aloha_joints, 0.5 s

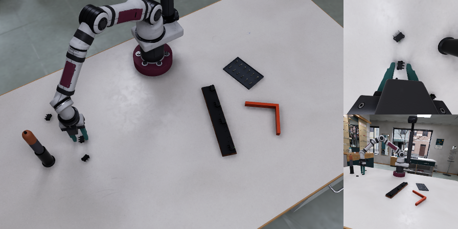R joints 65 52 85 -13 49 -57, 202 -423 24, 0 0 -100, -36 -93 0, 32. Camera 888 -409 1184, -44 25 -86, 50 86 -1
[1.128, 0.903, 1.491, -0.233, 0.864, -0.991, 0.40]

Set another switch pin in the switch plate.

[1.127, 0.920, 1.489, -0.229, 0.845, -0.978, 0.40]
